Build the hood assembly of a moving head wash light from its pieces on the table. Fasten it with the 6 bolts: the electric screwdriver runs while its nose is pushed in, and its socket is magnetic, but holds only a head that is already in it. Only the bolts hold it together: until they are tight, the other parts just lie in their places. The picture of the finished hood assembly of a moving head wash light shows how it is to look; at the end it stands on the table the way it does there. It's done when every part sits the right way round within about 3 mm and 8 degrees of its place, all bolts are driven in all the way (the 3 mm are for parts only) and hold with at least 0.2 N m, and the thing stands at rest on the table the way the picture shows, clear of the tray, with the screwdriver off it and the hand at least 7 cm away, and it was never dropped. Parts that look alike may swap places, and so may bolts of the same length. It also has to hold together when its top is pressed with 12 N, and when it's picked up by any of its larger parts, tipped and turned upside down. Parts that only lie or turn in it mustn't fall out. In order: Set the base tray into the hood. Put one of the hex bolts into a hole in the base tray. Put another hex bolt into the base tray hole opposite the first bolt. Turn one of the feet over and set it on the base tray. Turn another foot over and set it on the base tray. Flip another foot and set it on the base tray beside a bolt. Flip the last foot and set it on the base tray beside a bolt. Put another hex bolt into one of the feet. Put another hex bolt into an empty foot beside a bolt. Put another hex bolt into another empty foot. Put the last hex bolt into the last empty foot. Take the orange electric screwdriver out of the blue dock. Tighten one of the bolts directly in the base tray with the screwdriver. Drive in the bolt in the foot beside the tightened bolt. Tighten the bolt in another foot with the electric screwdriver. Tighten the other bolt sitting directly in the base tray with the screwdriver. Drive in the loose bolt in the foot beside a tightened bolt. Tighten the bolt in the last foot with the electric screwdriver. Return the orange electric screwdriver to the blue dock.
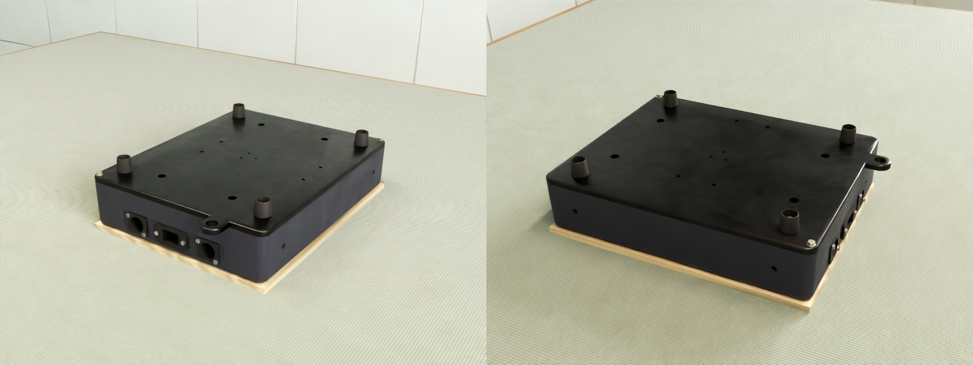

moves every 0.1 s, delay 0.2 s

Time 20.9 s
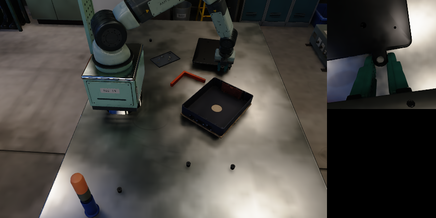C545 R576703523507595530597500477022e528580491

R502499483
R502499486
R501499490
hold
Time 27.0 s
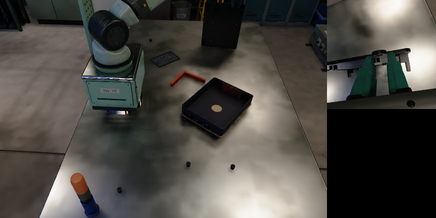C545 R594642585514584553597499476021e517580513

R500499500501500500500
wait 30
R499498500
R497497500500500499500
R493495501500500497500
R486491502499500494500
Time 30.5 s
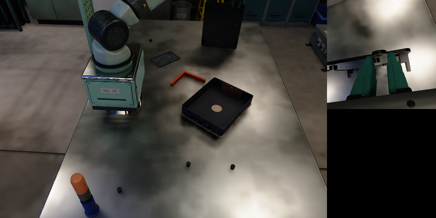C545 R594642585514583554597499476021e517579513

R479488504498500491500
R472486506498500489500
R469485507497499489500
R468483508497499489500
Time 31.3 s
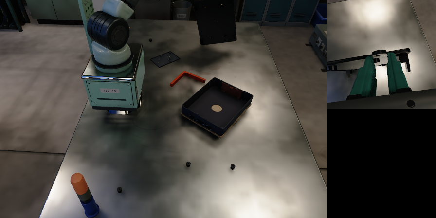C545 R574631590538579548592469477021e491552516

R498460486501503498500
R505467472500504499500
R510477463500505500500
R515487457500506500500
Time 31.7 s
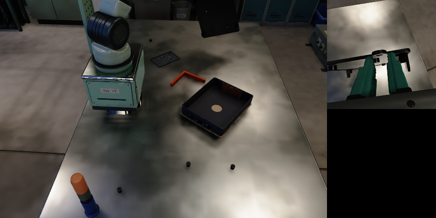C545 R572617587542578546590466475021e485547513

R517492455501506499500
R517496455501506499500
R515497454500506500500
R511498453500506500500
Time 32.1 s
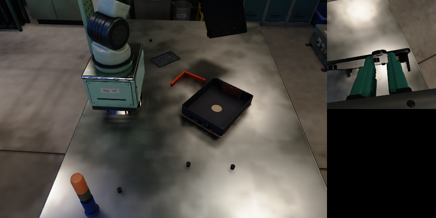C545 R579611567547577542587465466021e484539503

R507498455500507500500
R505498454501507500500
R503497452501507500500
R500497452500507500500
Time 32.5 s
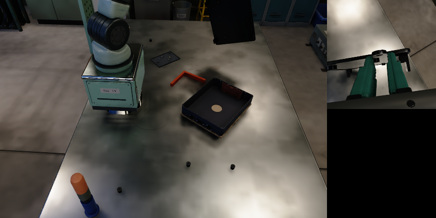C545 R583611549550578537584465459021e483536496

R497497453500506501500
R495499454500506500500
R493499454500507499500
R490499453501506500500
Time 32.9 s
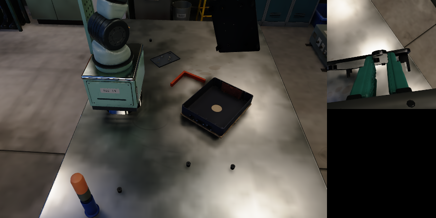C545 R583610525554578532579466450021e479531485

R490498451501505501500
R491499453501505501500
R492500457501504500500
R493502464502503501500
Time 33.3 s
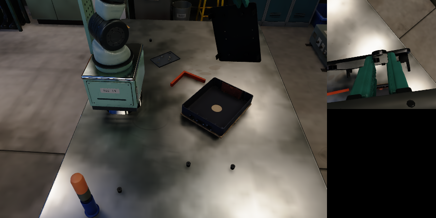C545 R580610506556578527575466444021e475528478

R494504468503503503500
R495507473502503503500
R496507477502502502500
R496509485
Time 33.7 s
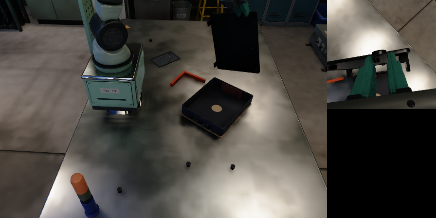C545 R577612490555579527573470439021e473526471

R497510491501500501500
R499509496501500501500
R499507498
hold
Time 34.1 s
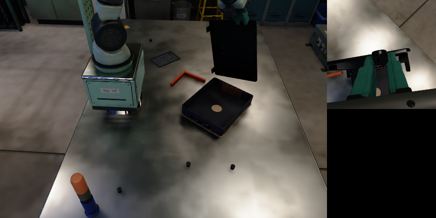C545 R575617482554580527573472437021e475527469

hold
hold
hold
hold
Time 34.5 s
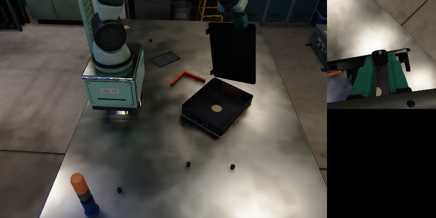C545 R575618482554580527573473437021e475527469

hold
hold
hold
hold
hold
hold
R500499500
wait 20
R501500501501500499500
R502503503
R502504502
R501503501
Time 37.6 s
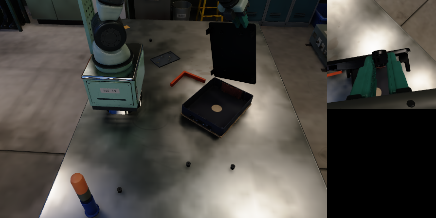C545 R576619482554579527572472437021e476527469

R503502497502500502500
R508503493503500504500
R514504488505500505500
R517506486506500505500
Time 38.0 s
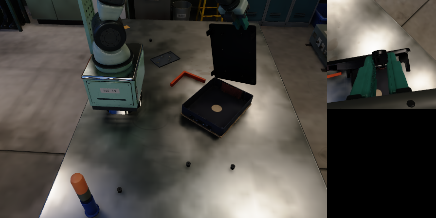C545 R576621482553580528573474437021e478528470

R518507484506500506500
R518509484506500507500
R517509485506500506500
R514508487505501505500
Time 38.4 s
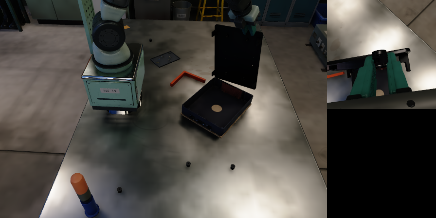C545 R585624476544582536575489435021e492534468

R511506490504501504500
R507504494503500503500
R503502497502500502500
R501500499502500501500
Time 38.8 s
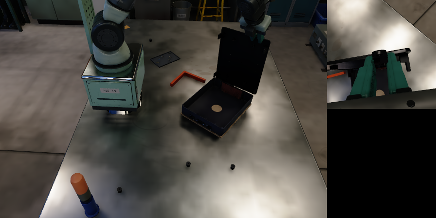C545 R590628471538583541575497434021e499539466

hold
hold
R499498500e499499494
R499498500501500501500
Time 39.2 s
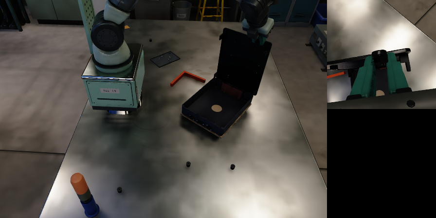C545 R591629470537583542576499435021e501540465

hold
hold
hold
hold
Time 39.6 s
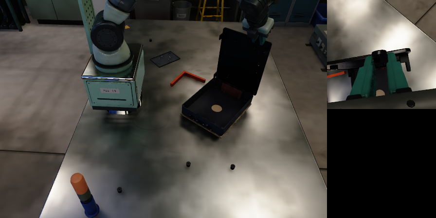C545 R591629470537583542576500435021e501540464

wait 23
R498497502501500500500
R494495504500500498500
R491492507499500497500
R489490509498500497500
R487490510497500496500
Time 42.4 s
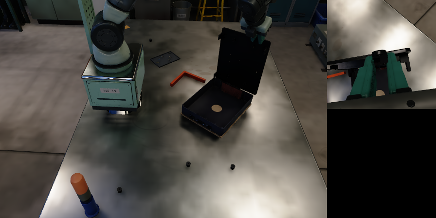C545 R589628472539583540575496435021e498537465

R486490511497500495500
R485490512496499495500
R483490514496499494500
R482490514496500494500
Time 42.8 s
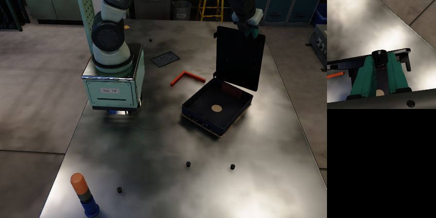C545 R584624476545582535575487435021e491533467

R482490515496500494500
R487490512497499495500
R494492506
R499493501
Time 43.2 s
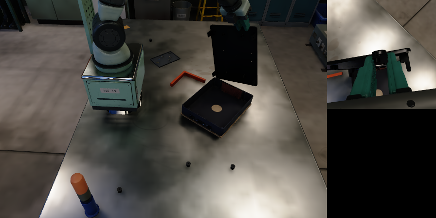C545 R576621482553580529573474437021e479528468

R501492500
R501494500500501499500
hold
hold
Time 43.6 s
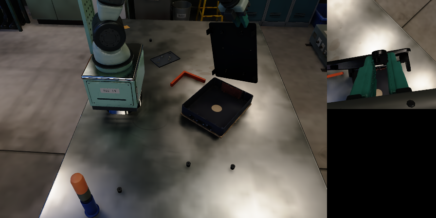C545 R576618483554579528573473437021e476527468

hold
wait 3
R500498500500500499500
hold
hold
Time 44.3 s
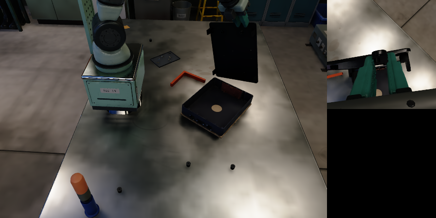C545 R576618483554579528573473437021e476527469

hold
hold
R499498500
hold
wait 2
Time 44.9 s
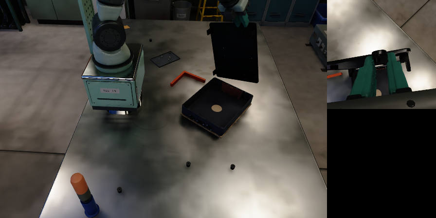C545 R576618483554579528573472437021e475527468

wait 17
R500498500
R500494500500500499500
R500488500498500497500
R501482499498500496500
R500481499498500497500
R499490499500500499500
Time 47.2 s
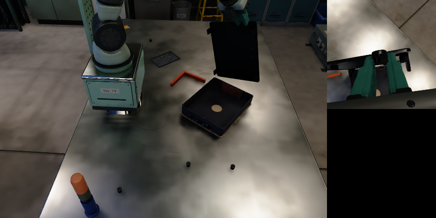C545 R576615483556578526572469438021e473526468

R498504499502500501500
R498511499503500502500
R498512500503500503500
R498510501
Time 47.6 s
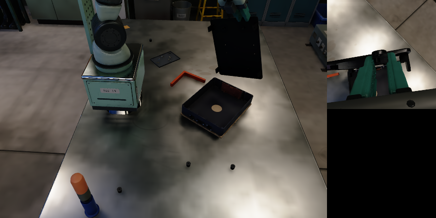C545 R576613482557578526572468438021e472526468

R499507499501500501500
R500503499501500501500
R500500500
hold
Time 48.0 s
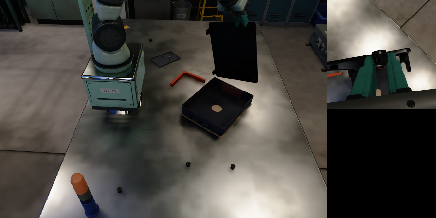C545 R575618482554579528573473437021e475527468

hold
hold
hold
hold
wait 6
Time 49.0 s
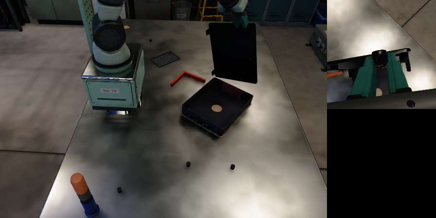C545 R575618482554580528573473437021e475527468

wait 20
R499499501
R498499501
R497499502
R498500502
R498501501
R499502500
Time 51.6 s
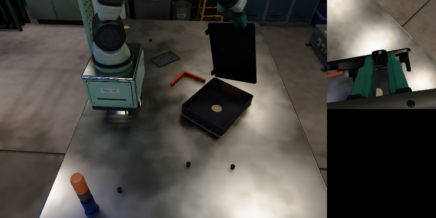C545 R574619483554579528573473437021e475527468

R499502500
R502502498502500501500
R508502493504500503500
R514504488505500505500
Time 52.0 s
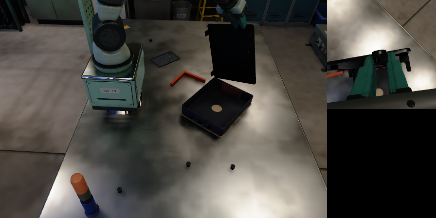C545 R574620483553580529573474437021e476527468

R518506484505500506500
R519507483506500506500
R520509482507501507500
R519510484506501506500
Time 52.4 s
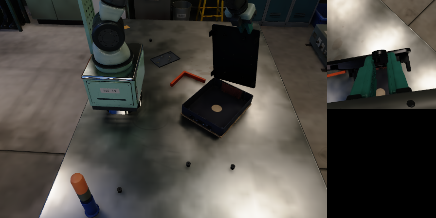C545 R582623476545582536575487436021e487532467

R516509486505500505500
R513508489503500503500
R509505493502500502500
R505503496
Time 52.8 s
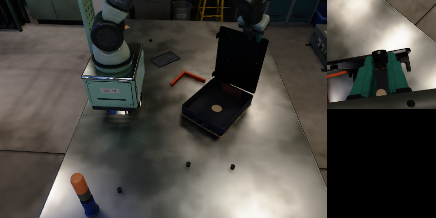C545 R588627471538582542576499435021e497537464

hold
R500500499
hold
hold
Re498499494
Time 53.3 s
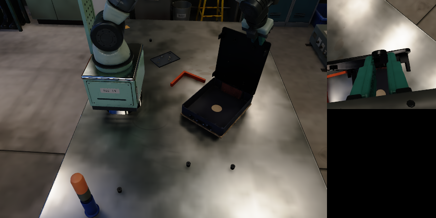C545 R590629469536582544576501435021e501539463

hold
hold
hold
hold
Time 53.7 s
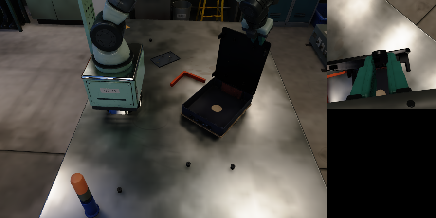C545 R590629469536582544576501435021e500539462

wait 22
R500500499
R497499496
R493500491500501499500
R489500487
R485501482
R481503477
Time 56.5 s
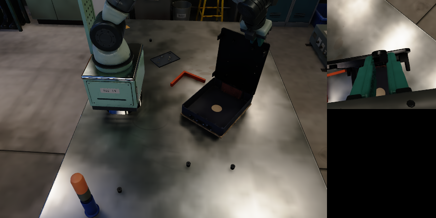C545 R587629466538582544575500434021e498538460

R478506473
R477508472501500500500
R477510472
R477512473
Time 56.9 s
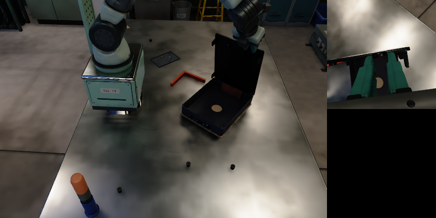C545 R578631455538581544576500435022e495536455

R478514474500500500500
R479516475
R480518476500500499500
R483516480
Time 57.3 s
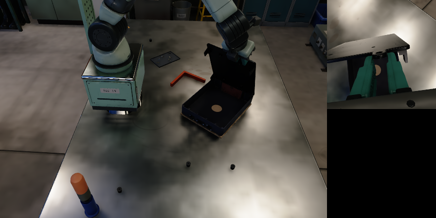C545 R568637443538581545576501435022e493536449

R486514484
R490510489500500500500
R494507493
R497504496
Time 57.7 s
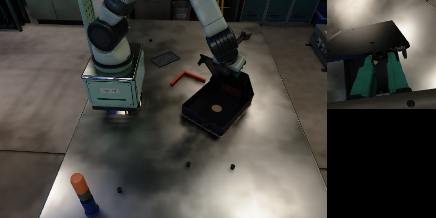C545 R562644436539580545576500435021e494538444

hold
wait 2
Re497499497
hold
hold
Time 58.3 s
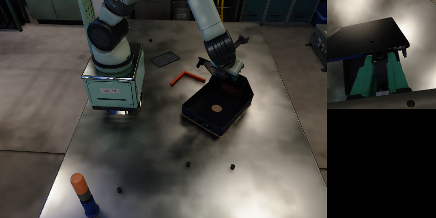C545 R561645435539580545576500435021e494538443

hold
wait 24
R498502498
R495507495
R491512491500500499500
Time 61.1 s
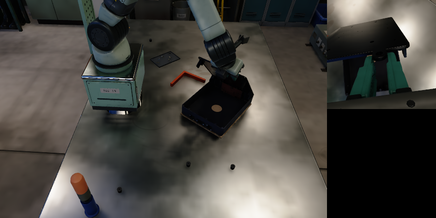C545 R561645435539580545576500435021e494538443

R489517488
R487522485500500500500
R485526483
R486528483500500500500
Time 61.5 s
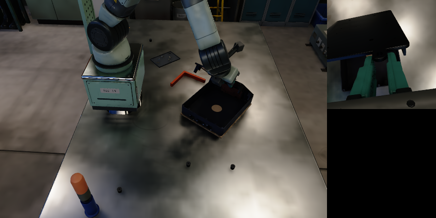C545 R557651431539580546576500435022e495540439

R487530485500500499500
R489531487500500499500
R490532488
R492531489500500499500
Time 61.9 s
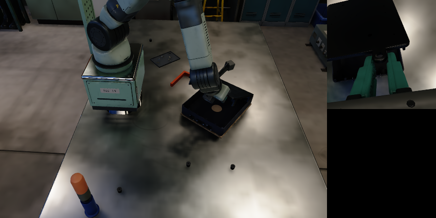C545 R550666423540579547576500434022e501549428

R493532490501500499500
R494531492
R496525494
R498518496
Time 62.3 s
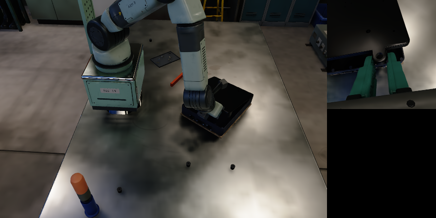C545 R547680419540578548576501435022e506560418

R498514498
R498508499
hold
R500500500
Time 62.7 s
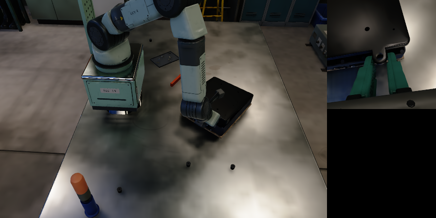C545 R546686418540578548576501435022e507564415

hold
hold
R500499500500500499500
hold
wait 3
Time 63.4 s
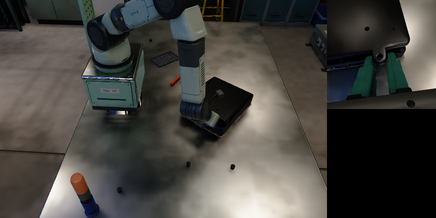C545 R546687418541578548576500435021e507565415

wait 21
R500501500
R499502500
R499503501
R500502501
R500501500
R500501500
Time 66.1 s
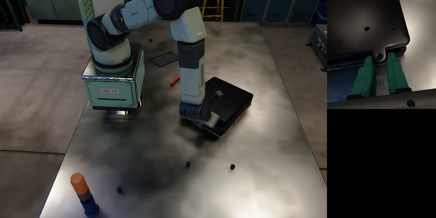C545 R546688418541578548575500434021e507565414

R500501500
R500501500
R500502500
R500502500
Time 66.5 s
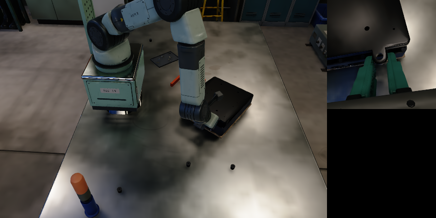C545 R546688418541578548575501434021e508566414

R500503500
R499504499
R499505498
R499504498
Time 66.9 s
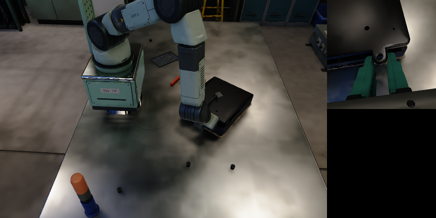C545 R546690418541578548575501434021e508568413

R499504499
R500505499
R500505499
R500505499
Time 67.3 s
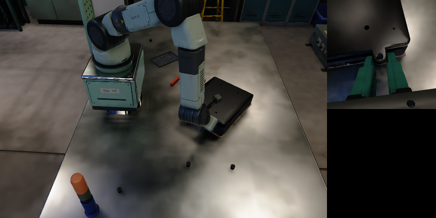C545 R545692418541578548576500435021e508570412

R499505499
R499504499
R500504499
R500504500
